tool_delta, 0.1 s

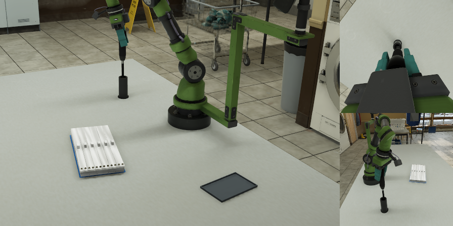R -175 530 1963, 26 96 -1, -1 0 -100, 36. Camera 1538, 1 40 92, 100 -3 0

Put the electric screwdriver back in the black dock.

R493499528500500500464
